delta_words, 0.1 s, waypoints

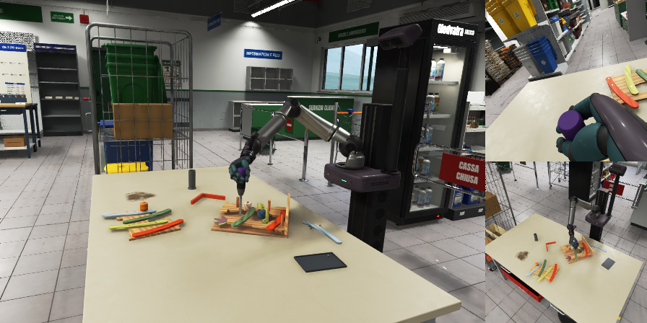R 16 363 1291, 31 52 -79, -93 2 -36, 2, tips 15 38 124, 24 56 125, 6 55 124, -10 44 56, -22 42 51. Base. Camera 573, 1 22 98, 100 -3 0

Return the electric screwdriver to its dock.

R left 29 up 15 away 38 tipaway 1 cw 6 close 2t500507497i499497498m499497499r501498500l501499501 B500499500
